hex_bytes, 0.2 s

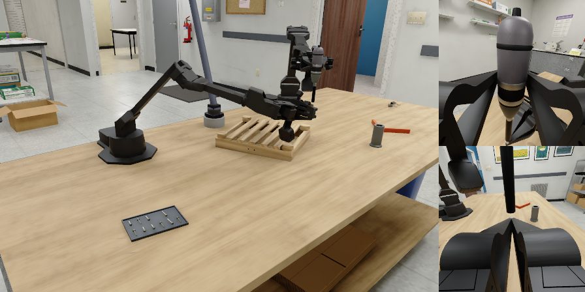R 328 323 1171, 75 13 65, 66 0 -75, 0. L 334 180 1174, -6 -1 -100, -100 0 6, 35. Camera 512, 0 37 93, 100 0 0

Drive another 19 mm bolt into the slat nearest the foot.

800800800800800800FFF7FC8018008008008009ED
